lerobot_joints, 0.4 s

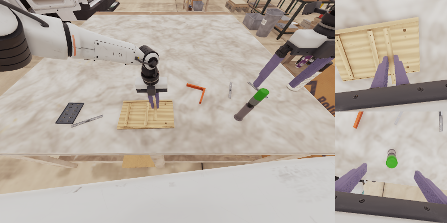R joints 87 74 -67 96 -89 110 28, 423 -446 266, 0 0 -100, -11 -99 0, 128. L joints 104 3 -127 74 -63 61 -125, 504 19 88, 0 -1 -100, -8 -100 1, 15. Torso joints 354. Base. Camera 141 -8 552, 56 -6 -82, -11 -99 0
{"right_j1.pos": 86.8, "right_j2.pos": 73.9, "right_j3.pos": -66.7, "right_j4.pos": 95.8, "right_j5.pos": -88.6, "right_j6.pos": 110.2, "right_j7.pos": 28.5, "right_grip.pos": 100, "left_j1.pos": 104.4, "left_j2.pos": 2.9, "left_j3.pos": -127.2, "left_j4.pos": 74.1, "left_j5.pos": -62.5, "left_j6.pos": 60.9, "left_j7.pos": -125.4, "left_grip.pos": 12, "t1.pos": 354.3, "forward.pos": 0.0, "left.pos": 0.0, "turn_left.pos": 0.0}

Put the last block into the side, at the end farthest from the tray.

{"right_j1.pos": 86.8, "right_j2.pos": 73.9, "right_j3.pos": -66.7, "right_j4.pos": 95.8, "right_j5.pos": -88.6, "right_j6.pos": 110.2, "right_j7.pos": 28.4, "right_grip.pos": 100, "left_j1.pos": 100.8, "left_j2.pos": -2.5, "left_j3.pos": -126.6, "left_j4.pos": 68.3, "left_j5.pos": -62.9, "left_j6.pos": 61.1, "left_j7.pos": -124.4, "left_grip.pos": 0, "t1.pos": 354.3, "forward.pos": 0.0, "left.pos": 0.0, "turn_left.pos": 0.0}
